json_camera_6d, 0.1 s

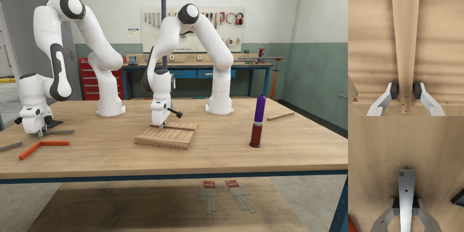R -656 81 1015, 1 94 34, -13 -33 93, 18. L -61 49 1076, 0 94 33, -25 32 -91, 26. Camera 1186, 0 -94 -33
{"right": {"position": [-0.656, 0.081, 1.015], "rotation": [-0.992, 0.050, -0.116, -0.126, -0.335, 0.934], "gripper": 0.018}, "left": {"position": [-0.061, 0.049, 1.076], "rotation": [0.969, 0.083, -0.233, -0.247, 0.322, -0.914], "gripper": 0.026}}

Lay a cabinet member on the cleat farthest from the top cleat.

{"right": {"position": [-0.656, 0.081, 1.016], "rotation": [-0.992, 0.049, -0.117, -0.127, -0.335, 0.934], "gripper": 0.000}, "left": {"position": [-0.061, 0.048, 1.076], "rotation": [0.969, 0.082, -0.233, -0.247, 0.321, -0.914], "gripper": 0.031}}
